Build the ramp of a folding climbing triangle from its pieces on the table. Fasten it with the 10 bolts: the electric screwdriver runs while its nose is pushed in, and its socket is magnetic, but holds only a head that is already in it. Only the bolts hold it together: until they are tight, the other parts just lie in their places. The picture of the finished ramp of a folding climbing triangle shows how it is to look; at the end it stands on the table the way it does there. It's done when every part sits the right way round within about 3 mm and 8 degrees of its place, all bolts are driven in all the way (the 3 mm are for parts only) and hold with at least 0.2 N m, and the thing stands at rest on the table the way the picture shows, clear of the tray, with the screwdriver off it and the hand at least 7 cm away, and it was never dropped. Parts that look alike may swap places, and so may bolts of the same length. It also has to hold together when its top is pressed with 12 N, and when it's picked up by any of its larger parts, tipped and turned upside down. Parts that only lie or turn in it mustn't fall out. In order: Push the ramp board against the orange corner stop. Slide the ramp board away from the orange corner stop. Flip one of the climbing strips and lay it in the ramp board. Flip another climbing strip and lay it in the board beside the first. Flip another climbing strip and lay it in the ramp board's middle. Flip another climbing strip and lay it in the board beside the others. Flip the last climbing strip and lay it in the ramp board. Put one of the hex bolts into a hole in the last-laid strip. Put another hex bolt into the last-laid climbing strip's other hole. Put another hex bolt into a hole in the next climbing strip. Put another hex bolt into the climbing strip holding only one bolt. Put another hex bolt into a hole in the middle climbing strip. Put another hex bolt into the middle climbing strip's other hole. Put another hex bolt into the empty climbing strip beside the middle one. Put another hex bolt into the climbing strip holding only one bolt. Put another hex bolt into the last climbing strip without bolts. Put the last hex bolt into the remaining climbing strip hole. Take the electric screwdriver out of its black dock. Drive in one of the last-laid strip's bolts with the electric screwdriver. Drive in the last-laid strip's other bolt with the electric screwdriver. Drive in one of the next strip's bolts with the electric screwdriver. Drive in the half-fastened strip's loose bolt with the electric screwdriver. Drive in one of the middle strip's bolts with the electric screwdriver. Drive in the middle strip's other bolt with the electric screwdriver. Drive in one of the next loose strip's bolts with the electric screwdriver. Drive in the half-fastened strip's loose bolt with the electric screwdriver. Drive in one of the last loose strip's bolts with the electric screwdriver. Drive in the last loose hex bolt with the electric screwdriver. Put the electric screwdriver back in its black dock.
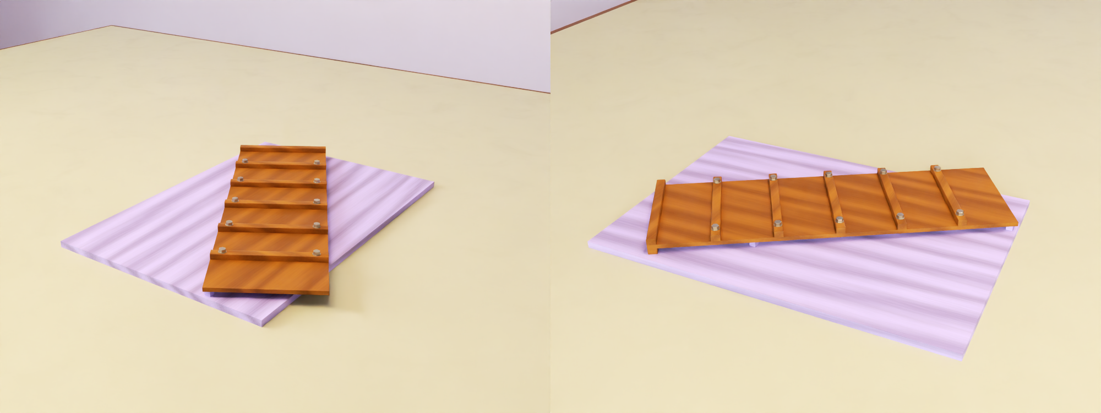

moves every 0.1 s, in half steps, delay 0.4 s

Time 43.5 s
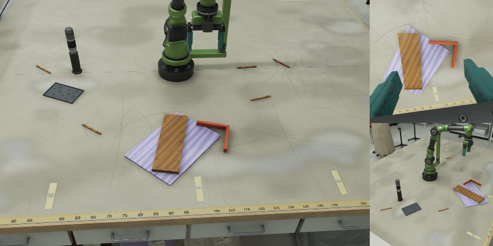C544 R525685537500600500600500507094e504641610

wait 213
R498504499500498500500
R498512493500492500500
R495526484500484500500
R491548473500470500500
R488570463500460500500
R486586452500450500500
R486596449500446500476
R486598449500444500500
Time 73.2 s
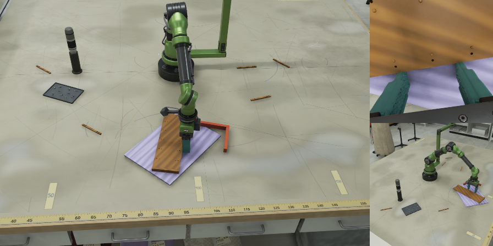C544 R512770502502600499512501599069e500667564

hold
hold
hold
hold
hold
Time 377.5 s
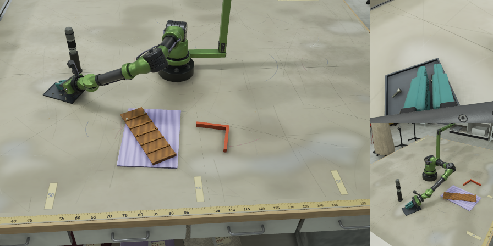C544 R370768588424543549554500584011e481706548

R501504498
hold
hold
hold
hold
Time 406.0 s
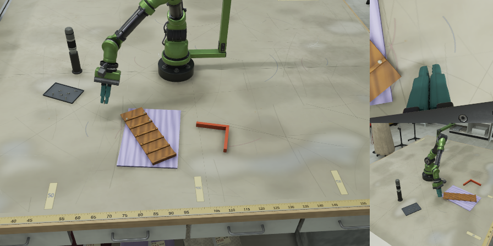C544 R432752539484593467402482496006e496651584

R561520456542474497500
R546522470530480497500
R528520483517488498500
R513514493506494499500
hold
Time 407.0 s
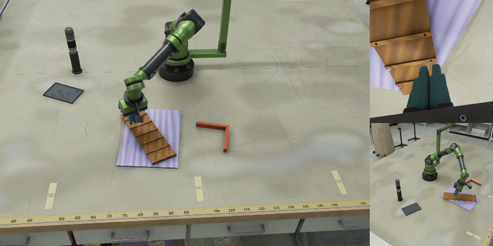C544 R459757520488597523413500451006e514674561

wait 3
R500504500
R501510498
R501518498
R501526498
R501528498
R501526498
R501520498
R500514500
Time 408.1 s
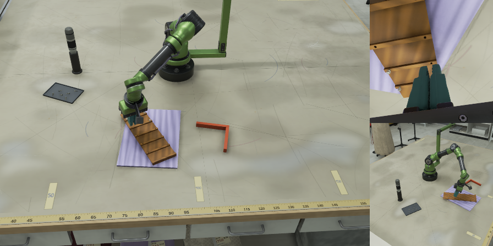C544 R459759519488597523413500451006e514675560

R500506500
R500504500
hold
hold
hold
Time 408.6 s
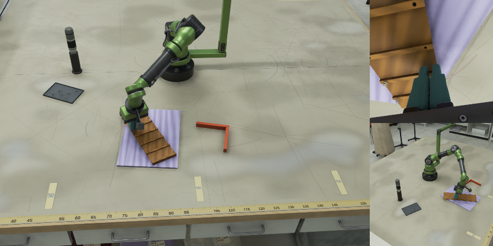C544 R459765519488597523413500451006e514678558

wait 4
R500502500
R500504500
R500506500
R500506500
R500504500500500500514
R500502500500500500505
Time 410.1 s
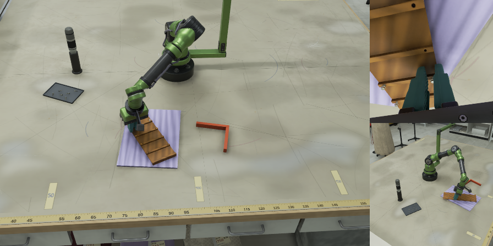C544 R459767519488597523413500451019e514678558

hold
hold
R500500500500500500497
hold
hold
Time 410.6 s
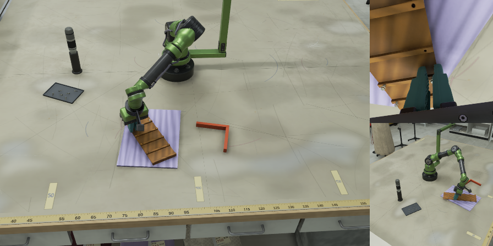C544 R459767519488597523413500451014e514678558

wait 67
R500498500
R500494500
R499486502500498500500
R495476504503492500500
R486470509504482501500
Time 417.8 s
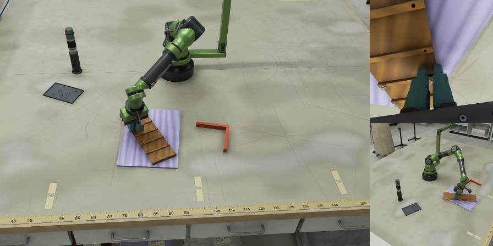C544 R459767519488597523413500451011e514678558

R472468517507466500500
R461470525510448500500
R450476532516434499500
R444484538520426500500
R440490539523422500500
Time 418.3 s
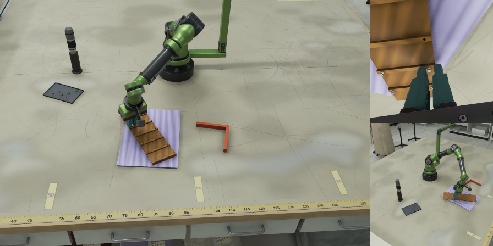C544 R457762520485596524418501443011e514676559

R440492539526422499500
R441494538528424499500
R441494538531426499515
R438496538536426499500
R440498539538428499500
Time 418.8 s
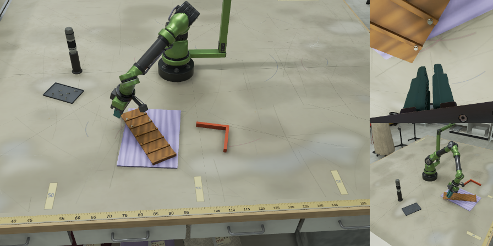C544 R443757530470592525469515406011e509668564

R440500539538430499500
R440502539541430499500
R440502539546432500500
R438502541548434499500
R440504539550436498500
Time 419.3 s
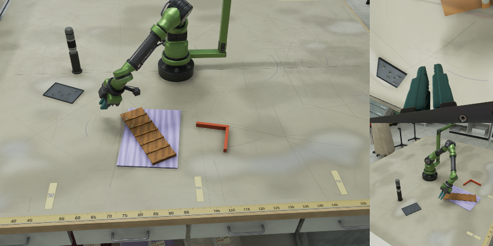C544 R426756541453585526534544417018e503664567

R442504539550438498500
R441506541554440498500
R438508541556440500500
R438508538558442499500
R440508539560446498500
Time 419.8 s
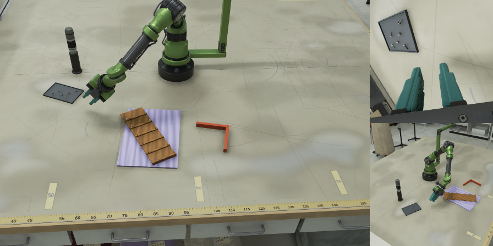C544 R410757551439574527571567476026e497664567

R441512541561448499500
R441514541563450500500
R441516538566454500500
R444516538564458499500
R449516534558462499500
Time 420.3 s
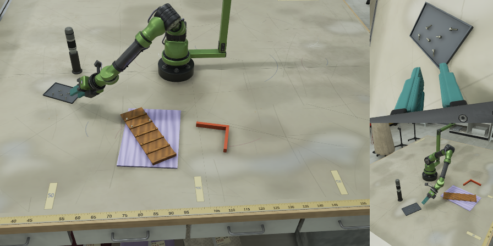C544 R393759562426561527565557550026e492670563

R457514527550470500500
R469508517536480499500
R483504509520488500500
R494502505509494502500
R499500502
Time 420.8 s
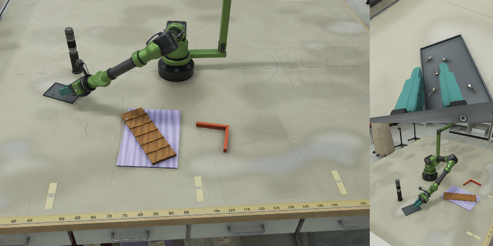C544 R379763573416547526536513592026e491690551

R500498500500500500500
hold
hold
hold
hold
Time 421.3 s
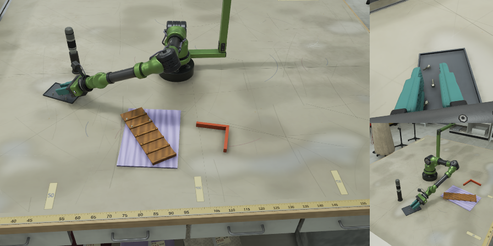C544 R375764575414543526529500596026e494705547

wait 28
R500502500500500500497
R498504499
R498508499
R500512500500500500497
R500514500
R500514497500500500497
R500514497
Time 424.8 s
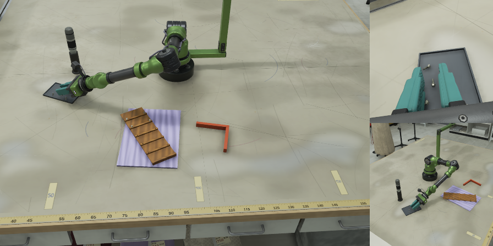C544 R375764574414544526529500596023e493705547

R500510500500500500497
hold
hold
R500504500498500499497
hold
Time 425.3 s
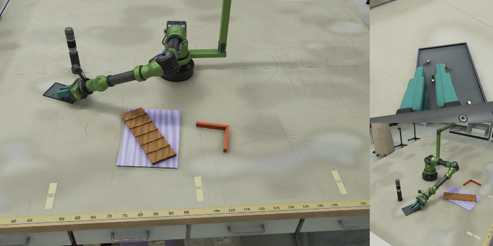C544 R375768574414543526529500596017e493708546

R500504500501500498497
hold
R501504498500500500497
hold
hold
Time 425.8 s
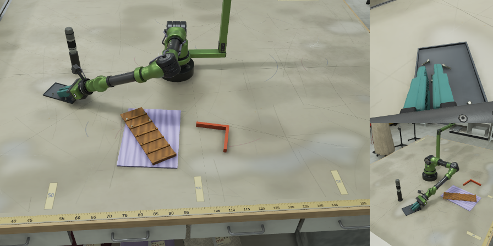C544 R375768574414543526529501596011e494710546

hold
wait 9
R502502501
R502496501
R504488498500500497500
R510476493495500496500
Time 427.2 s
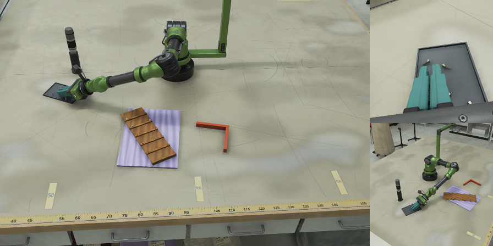C544 R375768574414543526529500596006e493709546

R525470487490502493500
R545468477487504487500e489362544
R563468467481506483500
R579472459477506477500
R587474456474508475500
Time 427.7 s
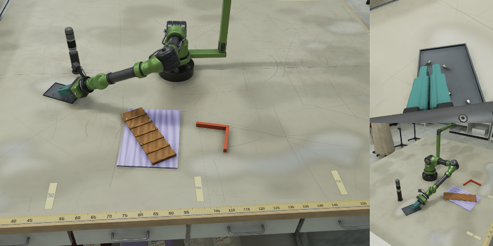C544 R377765573415545525529502596006e493704547

R590476455472510474500
R592480455473512472500
R594484453475512471500
R594486453475514471500
R594488453476514472500
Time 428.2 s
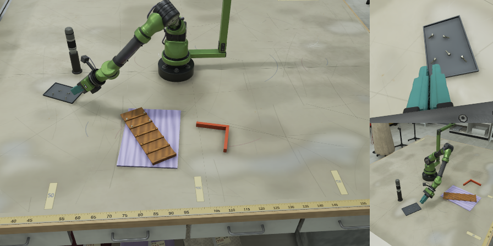C544 R396757563426565519536515592006e491667565

R594490453477516470500
R596494453477516467500
R596494453477516467500
R595496454479516469500
R594500456481518468500
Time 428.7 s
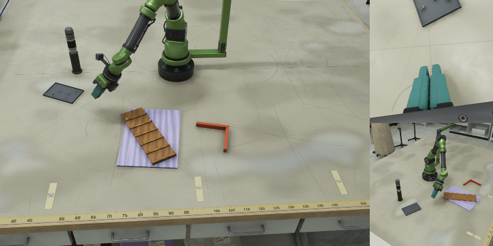C544 R421753551447584508551524582006e491651585

R594502453481518468500
R595504452483518467500
R595504452483518467500
R594508453485518466500
R591512454485516466500
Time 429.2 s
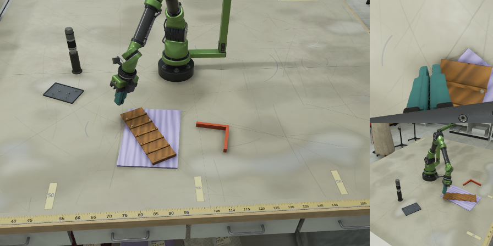C544 R446751539474596497570521568006e491647593

R582516459487514470500
R565518467491512476500
R547518475493510482500
R525516487496506489500
R511510496
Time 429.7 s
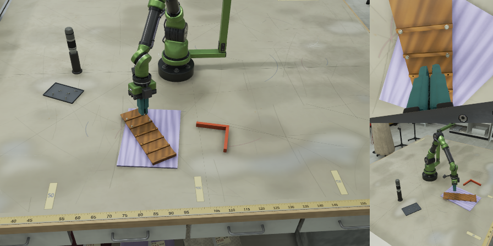C544 R471753526502599484584507554006e491647592

R503506500
hold
R500500500
hold
hold
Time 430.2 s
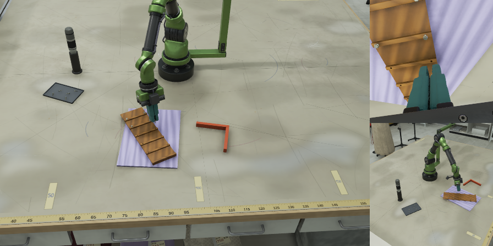C544 R480757521511597480587500549006e490649589

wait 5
R500506500
R500514500
R500522503
R499526502
R499528502
R500526503
R500518503
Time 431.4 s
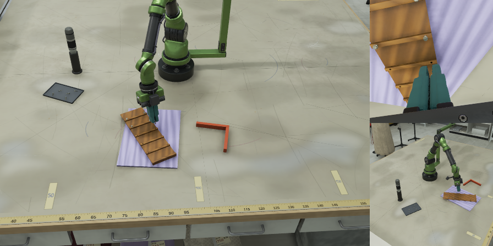C544 R480758521511597480587500549006e489649588

R499510502
R499506502
R500504500
hold
hold
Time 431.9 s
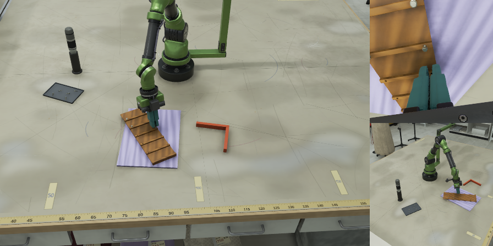C544 R480765522511597480587500549006e488652584

hold
hold
hold
hold
R498502499
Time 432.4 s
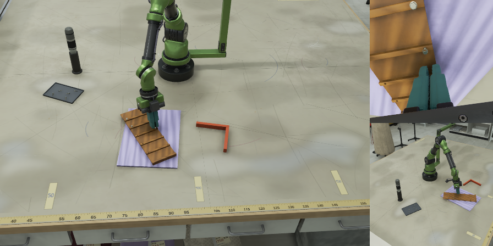C544 R480766522511597480587500549006e487652584

hold
R500504500
R500506500
hold
R500502500500500500505
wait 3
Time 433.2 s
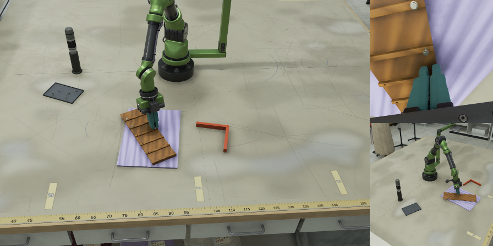C544 R480767522511597480587500549006e487652583

hold
hold
hold
hold
hold
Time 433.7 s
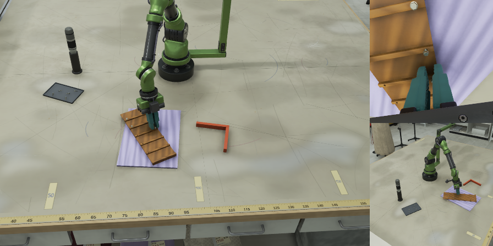C544 R480767522511597480587500549011e487653583

hold
hold
hold
hold
hold
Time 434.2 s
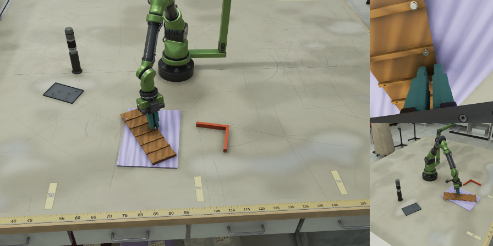C544 R480767522511597480587500549011e487653583

hold
hold
hold
hold
hold
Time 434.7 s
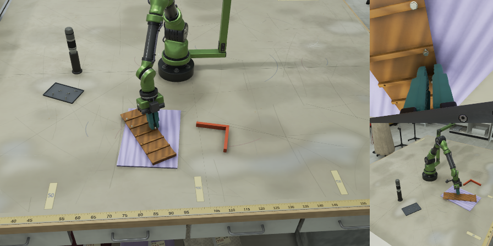C544 R480767522511597480587500549011e487653583

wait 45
R500496500
R500490500
R495480504500498503500
R487468507501496506500
R471456518500492513500
R452450526501486521500
R432456536504480528500
R418464545505476534500
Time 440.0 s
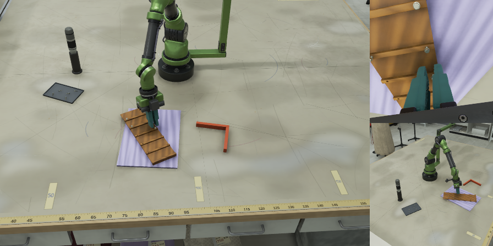C544 R479764522510597480587501550011e488652584

R408472551506474538500
R406476551508474539515
R406482551510474540500
R406488551512474540500
R406494551515474539500
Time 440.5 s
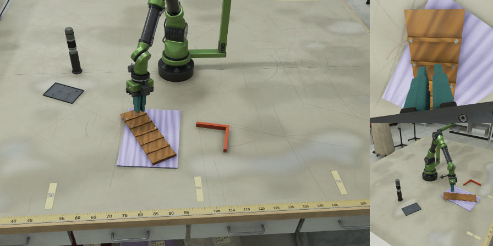C544 R462752532490598482575519563011e491646595

R406498551515476539500
R407502552518476539500
R407506552518478539500
R426508541516482532500
R452508526511488521500
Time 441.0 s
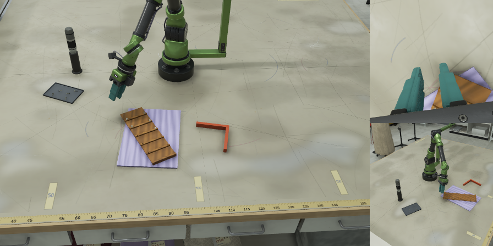C544 R437749546460591487547533582026e493644600

R465506519509492514500e518516461
R468506516507494513500
R468504516506494512500
R469504517506494512500
R465508523510494513500
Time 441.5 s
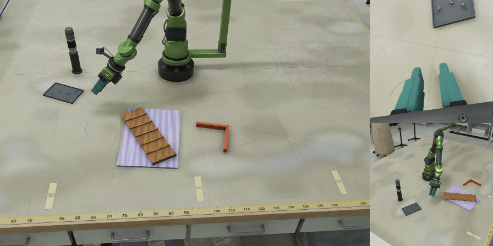C544 R418750556438578490524531592026e494646593

R454514528514492518500
R448514528514490521500
R443516529515488524500
R428526538521488529500
R420534542524486531500
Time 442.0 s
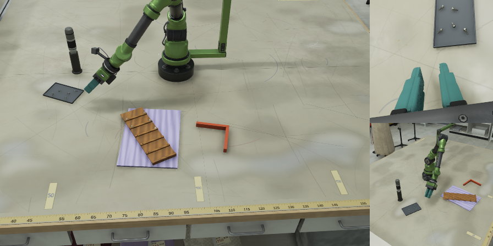C544 R409752562430571492515525596026e497651584

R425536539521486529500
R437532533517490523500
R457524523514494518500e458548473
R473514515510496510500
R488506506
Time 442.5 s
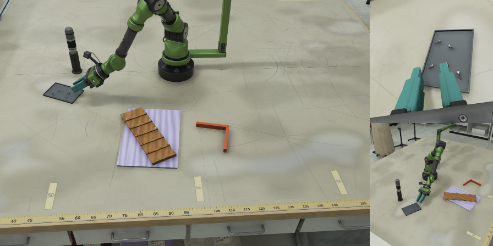C544 R390759572415553495500509600026e479659577

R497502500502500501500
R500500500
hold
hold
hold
